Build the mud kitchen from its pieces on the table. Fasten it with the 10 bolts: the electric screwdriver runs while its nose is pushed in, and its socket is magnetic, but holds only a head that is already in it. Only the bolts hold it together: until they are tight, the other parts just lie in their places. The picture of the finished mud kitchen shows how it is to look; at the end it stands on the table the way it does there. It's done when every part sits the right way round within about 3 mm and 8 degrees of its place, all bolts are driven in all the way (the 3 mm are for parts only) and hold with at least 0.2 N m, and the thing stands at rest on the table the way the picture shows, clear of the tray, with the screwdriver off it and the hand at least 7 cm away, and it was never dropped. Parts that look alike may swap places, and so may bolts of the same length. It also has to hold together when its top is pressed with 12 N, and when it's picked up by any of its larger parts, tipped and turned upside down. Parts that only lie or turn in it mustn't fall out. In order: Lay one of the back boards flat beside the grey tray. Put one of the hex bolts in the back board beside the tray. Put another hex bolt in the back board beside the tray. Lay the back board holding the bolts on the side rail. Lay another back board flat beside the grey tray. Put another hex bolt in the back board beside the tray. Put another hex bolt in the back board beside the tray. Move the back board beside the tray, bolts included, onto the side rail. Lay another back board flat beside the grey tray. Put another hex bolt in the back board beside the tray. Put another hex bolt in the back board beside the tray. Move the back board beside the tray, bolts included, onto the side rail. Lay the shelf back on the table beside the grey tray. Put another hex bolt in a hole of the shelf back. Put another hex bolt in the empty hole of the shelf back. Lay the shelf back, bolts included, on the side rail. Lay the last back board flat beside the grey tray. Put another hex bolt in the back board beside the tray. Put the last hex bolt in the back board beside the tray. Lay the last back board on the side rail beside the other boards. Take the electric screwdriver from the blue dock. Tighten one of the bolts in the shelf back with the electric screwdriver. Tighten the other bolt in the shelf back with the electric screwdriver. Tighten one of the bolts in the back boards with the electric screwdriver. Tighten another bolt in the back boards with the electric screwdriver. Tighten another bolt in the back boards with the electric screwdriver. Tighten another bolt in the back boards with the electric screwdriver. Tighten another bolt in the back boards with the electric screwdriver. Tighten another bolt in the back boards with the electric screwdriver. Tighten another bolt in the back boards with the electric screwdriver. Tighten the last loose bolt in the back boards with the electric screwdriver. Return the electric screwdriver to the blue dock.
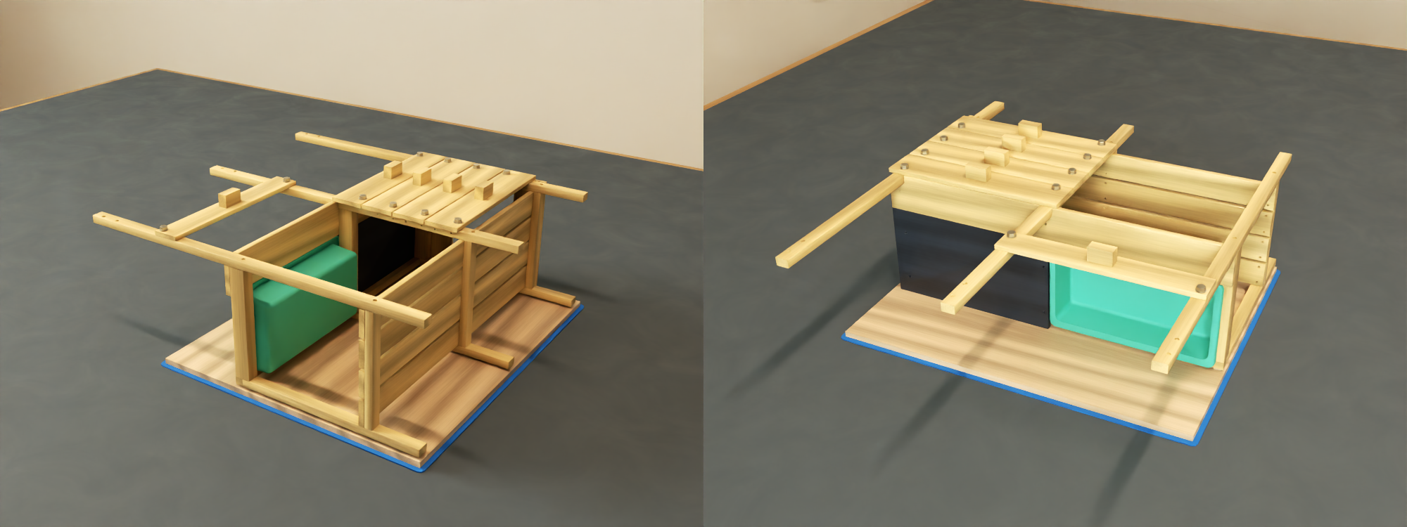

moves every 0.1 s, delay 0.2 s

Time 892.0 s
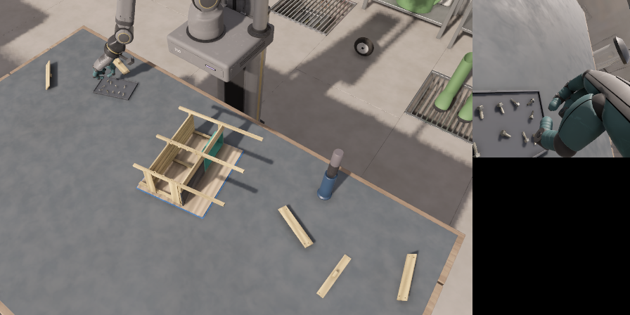C553 R378771544493599514409500458005t514527590i515552591m505536562e430652560

R500511493
R500507495
R499503497
hold
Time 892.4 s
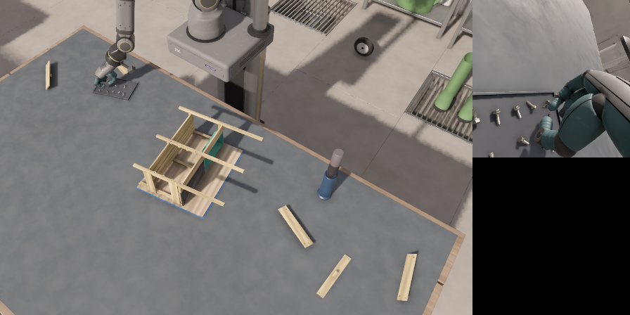C553 R378778541493599514409500458005t514527590i515552591m505536562e426657557

hold
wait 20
R500501499
R499503496
R499505493
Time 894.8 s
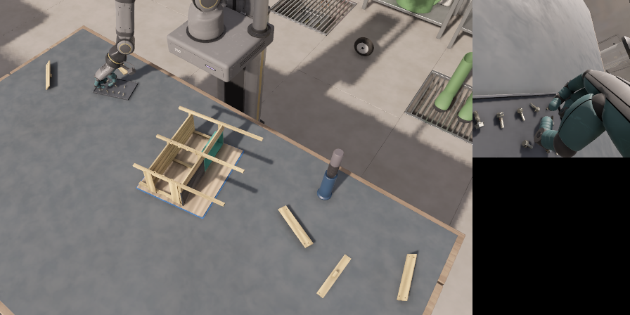C553 R378779541493599514409500458005t514527590i515552591m505536562e425658556

R499506491
R499506493
R500507496
R500506499
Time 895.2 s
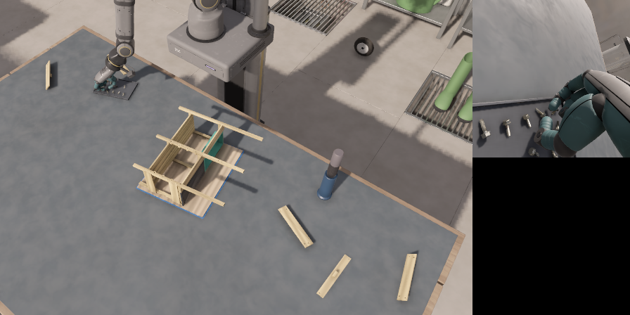C553 R378780538493599514409500458005t514527590i515552591m505536562e425659555

R500504500
hold
R500502500
hold
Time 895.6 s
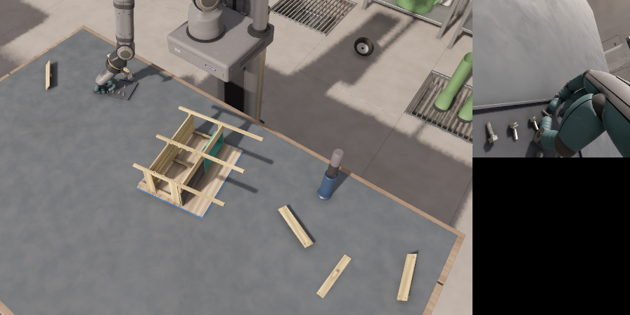C553 R378782538493599514409499458005t514527590i515552591m505536562e424661553

hold
Ri500500501
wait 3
Rt500501500i500499500
Rt501503499i501497499m500500499
Rt501505498i501496498m500500497
Rt501505498i501495498
Rt500504498m500500497
Rt500503499i500496499m500500497
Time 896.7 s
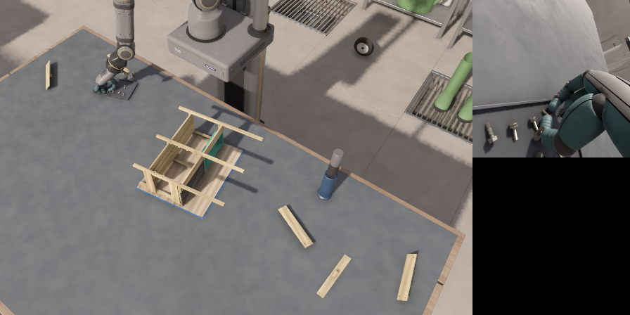C553 R378782538493599514409499458002t515529590i515551591m505537562e424661554

hold
R500501501t500502500i500497500m500500497
Rt500500501i500500501
Ri500499501m500500498
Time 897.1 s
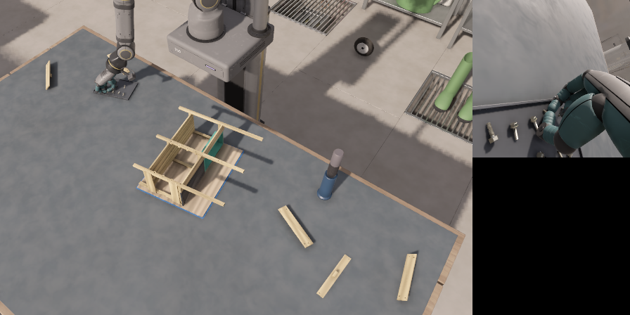C553 R378783538493599514409499458000t515533588i516546589m506537558e424661553

R500501500t500502500i500498500m500501499
Rt500503499
Rt500504499i500497499
Ri501496498m500500499
